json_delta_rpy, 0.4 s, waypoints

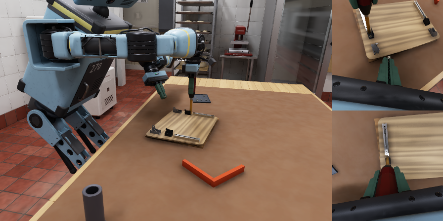R 544 -7 131, 0 0 -100, -1 -100 0, 30. L 412 8 88, 51 -43 -75, -64 -76 0, 2. Base. Camera 662 -1072 426, -20 92 -35, 98 22 2

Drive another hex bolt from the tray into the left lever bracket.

{"right": {"position": {"x": 0.0, "y": 0.0, "z": -5.0}, "rotation": {"roll": 0.0, "pitch": 0.1, "yaw": 0.0}, "grip": 0.00}, "left": {"position": {"x": 29.6, "y": -50.1, "z": -31.8}, "rotation": {"roll": -0.3, "pitch": -0.3, "yaw": -0.4}, "grip": 0.00}, "base": {"forward": 0.0, "left": -0.1, "turn_left": 0.0}}
